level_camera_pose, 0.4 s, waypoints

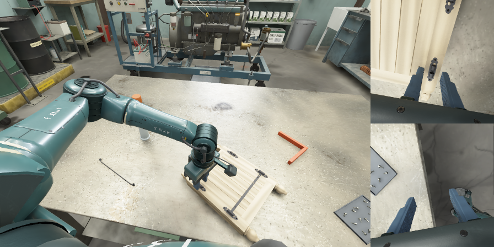R 453 475 58, 14 99 -2, -12 0 -99, 60. L 51 522 302, 0 100 0, -71 0 -71, 30. Base. Head 25 41. Camera 582, 0 66 75, 100 0 0
R613619264514599498488500401060 L513631326500600500429500429030 B500500500 E500500

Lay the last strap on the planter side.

L507620326500600500429500429030
